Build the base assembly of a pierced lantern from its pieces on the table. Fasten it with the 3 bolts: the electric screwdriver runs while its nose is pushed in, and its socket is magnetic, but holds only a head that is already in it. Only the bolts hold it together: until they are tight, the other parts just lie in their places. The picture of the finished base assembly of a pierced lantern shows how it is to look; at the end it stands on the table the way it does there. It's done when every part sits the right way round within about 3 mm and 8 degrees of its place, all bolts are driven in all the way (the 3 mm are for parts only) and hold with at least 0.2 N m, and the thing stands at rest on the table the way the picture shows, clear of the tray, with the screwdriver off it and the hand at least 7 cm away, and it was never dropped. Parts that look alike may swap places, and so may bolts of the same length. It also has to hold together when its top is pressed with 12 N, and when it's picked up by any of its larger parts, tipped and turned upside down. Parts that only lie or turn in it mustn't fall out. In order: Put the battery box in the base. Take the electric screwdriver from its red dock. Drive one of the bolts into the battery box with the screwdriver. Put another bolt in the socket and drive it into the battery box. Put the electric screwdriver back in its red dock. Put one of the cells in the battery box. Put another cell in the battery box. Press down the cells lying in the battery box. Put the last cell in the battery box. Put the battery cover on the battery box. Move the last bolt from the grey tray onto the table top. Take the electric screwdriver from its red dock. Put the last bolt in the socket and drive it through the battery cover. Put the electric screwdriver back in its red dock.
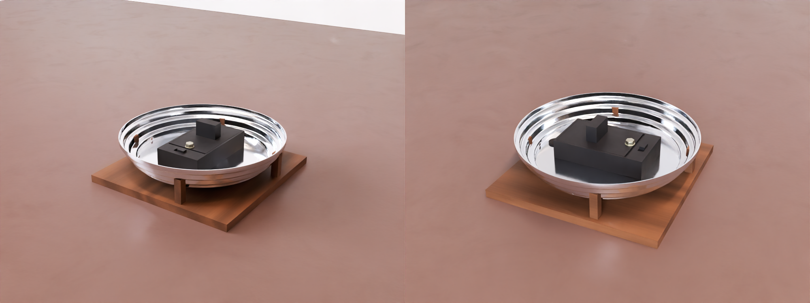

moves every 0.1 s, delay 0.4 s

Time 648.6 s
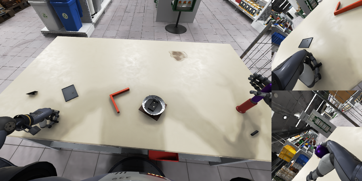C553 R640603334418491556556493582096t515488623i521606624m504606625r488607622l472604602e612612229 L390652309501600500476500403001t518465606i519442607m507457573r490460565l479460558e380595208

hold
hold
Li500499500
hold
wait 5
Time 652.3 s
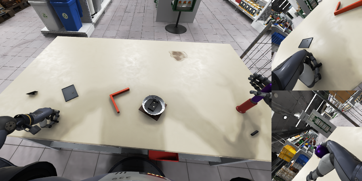C553 R640603334418491556556493582096t515488623i521606624m504606625r488607622l472604602e612612229 L390652310501600500476500403001t518466606i519442607m507457573r490460565l479460558e380595208

hold
hold
hold
hold
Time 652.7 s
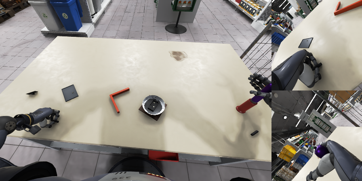C553 R640603334418491556556493582096t515488623i521606624m504606625r488607622l472604602e612612229 L390652310501600500476500403001t518466606i519442607m507457573r490460565l479460558e380595208

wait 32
L500500501
hold
L500500501
Lt500499500
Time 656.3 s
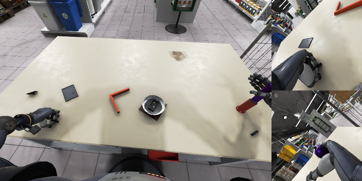C553 R640603334418491556556493582096t515488623i521606624m504606625r488607622l472604602e612612229 L390652310501600500476500403001t518466606i519442607m507457573r490460565l479460558e380595208

Lt500496499i500503499m500500499r500500499l500500499
Li500503498m500500497r500500497l500500498
hold
Lt501497499i501503499m500500497r500500497l501500498
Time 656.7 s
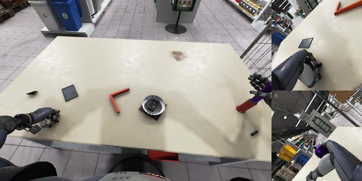C553 R640603334418491556556493582096t515488623i521606624m504606625r488607622l472604602e612612229 L390652310501600500476500403001t518465606i519442608m507457573r490460565l479460558e380595208

L500499501m500500497r500500497l501499498
L500497501m500500497l500499498
L500493500m500500497r500500497l500500498
L499489499t500497498m500500497r500499498l500500498
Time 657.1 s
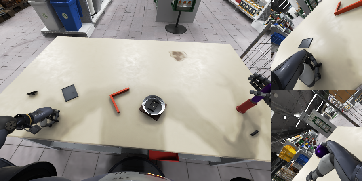C553 R640603334418491556556493582096t515488623i521606624m504606625r488607622l472604602e612612229 L390652310501600500476500403000t517464606i519443607m507457570r490460562l479460556e380595208

L499487499m500499498r500499498l500499498
L500488500
L500493501m500499499r500499499
hold
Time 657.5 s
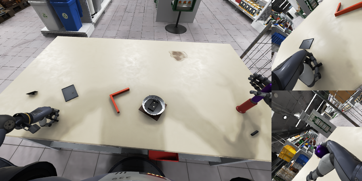C553 R640603334418491556556493582096t515488623i521606624m504606625r488607622l472604602e612612229 L390649310501600500476500403000t518464606i519443608m507457566r490459559l479460554e380594208

hold
L500500500
hold
hold
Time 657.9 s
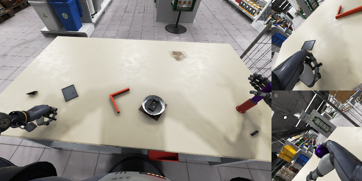C553 R640603334418491556556493582096t515488623i521606624m504606625r488607622l472604602e612612229 L390645310501600500476500403000t518463606i519443608m507455564r490458558l478459552e379593208

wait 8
Li500503498
hold
hold
hold
hold
hold
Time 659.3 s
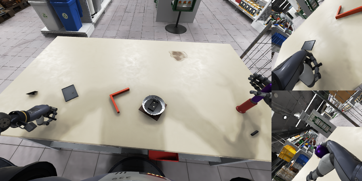C553 R640603334418491556556493582096t515488623i521606624m504606625r488607622l472604602e612612229 L390645310501600500476500403000t518463606i519443607m507455564r490458558l478459552e379593208

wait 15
Lt500497499
hold
hold
hold
hold
hold
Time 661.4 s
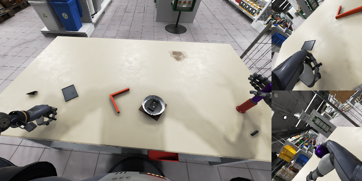C553 R640603334418491556556493582096t515488623i521606624m504606625r488607622l472604602e612612229 L390645310501600500476500403000t517464606i519443607m507455564r490458558l478459552e379593208

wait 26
Lt501497499
hold
hold
hold
hold
hold
hold
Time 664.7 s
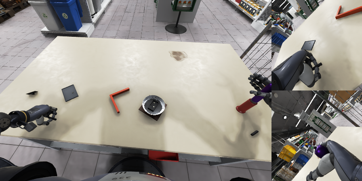C553 R640603334418491556556493582096t515488623i521606624m504606625r488607622l472604602e612612229 L390645310501600500476500403000t518464606i519443607m507455564r490458558l478459552e379593208

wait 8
R499500500
R502500498 Lt500497499
R507500495
R515500489
R522501484
R529502481
R532502479
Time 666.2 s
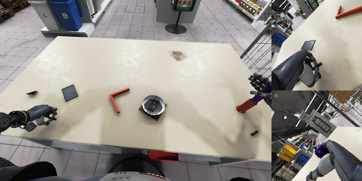C553 R642603332418491556556493582096t515488623i521606624m504606625r488607622l472604602e613612228 L390645310501600500476500403000t518464606i519443607m507455564r490458558l478459552e379593208

R530503480
R526503482
R519502487
R513500492
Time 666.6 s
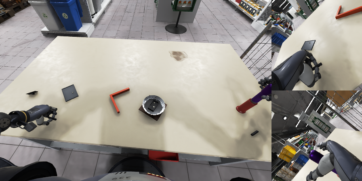C553 R651604326418491556557493582096t515488623i521606624m504606625r488607622l472604602e616610229 L390645310501600500476500403000t518464606i519443607m507455564r490458558l478459552e379593208

R507500496
hold
hold
hold
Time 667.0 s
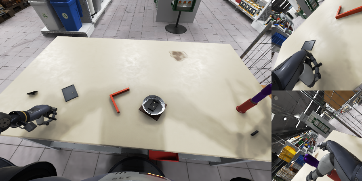C553 R662605319418491556557493582096t515488623i521606624m504606625r488607622l472604602e620604231 L390645310501600500476500403000t518464606i519443607m507455564r490458558l478459552e379593208

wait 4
Rm500498500
Ri498500500m500480499r500491502l500498501
Ri496500500m501456486r500458495l501480506 Li501503499
Ri495500500m502444462r502436467l506446497 Lt500496498
Rm502458456r502447447l507438469
Rm502481468l505458453
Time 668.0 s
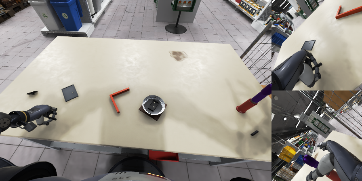C553 R663605318418491556557493582096t515488623i521606624m504605625r488606622l472604602e621603232 L390645310501600500476500403000t518464606i519443607m507455564r490458558l478459552e379593208

Rr501496478l502487465
Rm500499494l500500483
Rm500500495r501500498
Rr500501496l500501496
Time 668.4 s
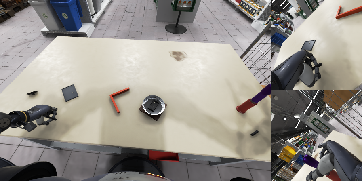C553 R663605318418491556557493582074t515488623i516605624m505548592r489543592l477552599e621603232 L390645310501600500476500403000t517463606i519443608m507455564r490458558l478459552e379593208

hold
hold
hold
hold
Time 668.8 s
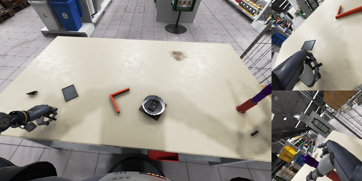C553 R663605318418491556557493582071t515488623i516604624m506543576r490539570l478538561e621603232 L390645310501600500476500403000t517463606i519443608m507455564r490458558l478459552e379593208

hold
hold
hold
Lt501497499
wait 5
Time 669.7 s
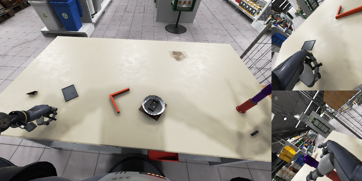C553 R663605318418491556557493582071t515488623i516604624m506543574r490540566l478539559e621603232 L390645310501600500476500403000t517463606i519443608m507455564r490458558l478459552e379593208

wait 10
Li500504498
hold
hold
hold
hold
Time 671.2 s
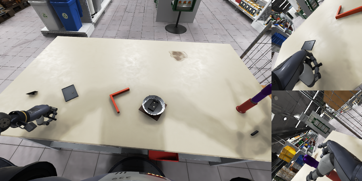C553 R663605318418491556557493582071t515488623i516604624m506543574r490540566l478539559e621603232 L390645310501600500476500403000t518463606i519443608m507455564r490458558l478459552e379593208

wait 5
R500499500t499508502i499497501
R502496499500500498500t500516501i499488501 L504497500500501500500
R506492497500500496500t500516499 L509493501500503500500
R513485493500499491500t500512495i500489497 L518490503500506500500
R520480489500499486500t500509489i500490489 L527488505500508500500
R528479483500499480500t501510484i501487482 L537487507500512500500
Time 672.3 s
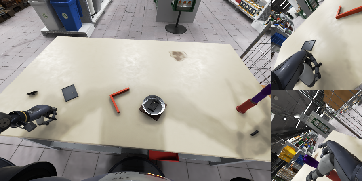C553 R663605318418491556556493582070t515489623i516604624m506543574r490540566l478539559e621603232 L390645310501600500476500403000t518463606i519443608m507455564r490458558l478459552e379593208

R532481477500498476500t501510487i501489485 L544486509500515500500
R528490471499498473500t501513492i501490492 L546486510500516500500
R520502468499498472500t500510498i501490499 L547488511500517499500
R508513470499497473500t501510499i501491500 L545491510500517499500
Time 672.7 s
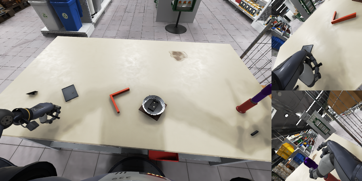C553 R668599315417502555555486583042t515508619i515587622m506543574r490540566l478539559e626597233 L398641311500600500468500405000t518463606i519443608m507455564r490458558l478459552e378592211

R498519474499497475500t500500499i500499499m500500499r500500499 L543494509500515499500
R490526477499497476500t500503498i500497498m500500497r500500497l501500498e489528464 L543495509500514499500
R482530479499497474500t500506498i501494497m500500497 L546494509501515499500e505513540
R476534481498497472500t501508498m500500497r500500497l501500497 L550494510501517499500e517528540
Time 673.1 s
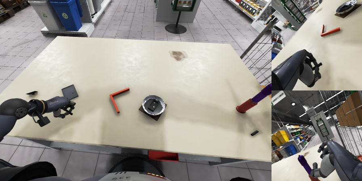C553 R680596303423534553543468584021t517522607i517572608m506543574r490540566l478539559e634580236 L417636315500600499447500415000t518463606i519443608m507455564r490458558l478459552e372589223

R471536483498497471500t501508498i501493498m500500497r500500497 L552496509500518499500
R470538486497496471500t501506499i501495499m500500497r500500497l501500498 L553497509500518500500
R471541489496496472500m500500497r500500497l500500498 L552498508500517500500
R474540492496496474500t500495503i499504503m500500503r500500502l500500502 L551497509500517499500
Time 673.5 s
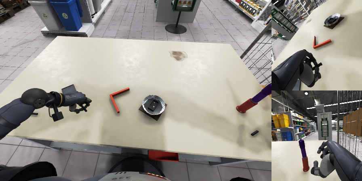C553 R675610292443566548521455587010t517529605i518565605m506543571r490540564l479539558e627593216 L439632319500600500427500432000t518463606i519443608m507455564r490458558l478459552e373592245

R477535493496496479500m500500503 L552495510500518499500
R481528495497497484500m500500503r500500503 L553494511501518499500
R487520497498498490500m500500502r500500502l500500502 L552497513501517499500e545513540
R492512498499499495500m500500502r500500502 L551499513500517500500
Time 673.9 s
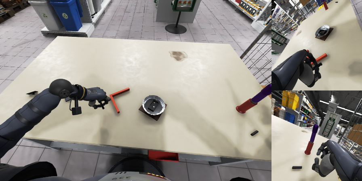C553 R664629286475587542497456590000t518536604i519559604m506543568r490540561l479540555e613605201 L462632323499600499411499454000t518463606i519443608m507455564r490458558l478459552e387605264

R497505499m500500502 L551501513500517500500
Rm500500502l500500501 L551502512500517499500
L551504509500518499500
L550506509501517499500
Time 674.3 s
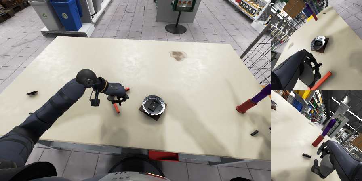C553 R658639284492592537485462591009t518530606i518564607m506543571r490540564l479539558e607609197 L482630327500600500403500476000t518463606i519443608m507455564r490458558l478459552e401610278

L549510510501516499500
L544512509500515500500
L535512507500512500500
L525511505501508499500
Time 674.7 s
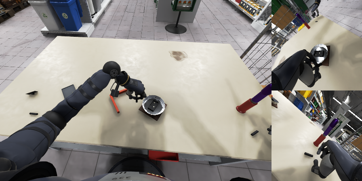C553 R658640283493593537485463591009t518530607i518565607m506543574r490540566l478539559e606610197 L508632332500600499400500507000t518463606i519443608m507455564r490458558l478459552e426609295

L515509503501505499500
L508506502
hold
hold
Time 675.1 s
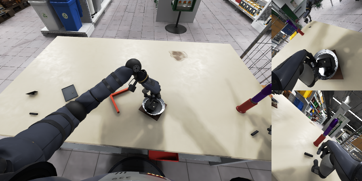C553 R657640283493593537485463591009t518530607i518565607m506543574r490540566l478539560e605609197 L525637336499600499404500527000t518463606i519443608m507455564r490458558l478459552e442605301

hold
hold
hold
Lt500497498
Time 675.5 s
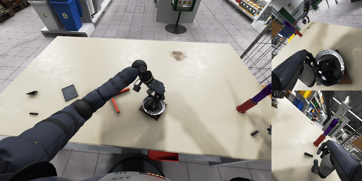C553 R657640283493593537485462591009t518530607i518565607m506543574r490540566l478539560e606609197 L529639337500600500405500530000t518463606i519443608m507455564r490458558l478459552e445605301

hold
hold
Lt500497499
hold
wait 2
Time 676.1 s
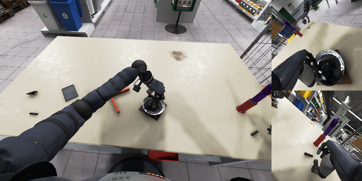C553 R657640283493593537485462591009t518530607i518565607m506543574r490540566l478539560e606609197 L529639337500600500404500530000t518463606i519443608m507455564r490458558l478459552e445605301

hold
hold
hold
L500500500
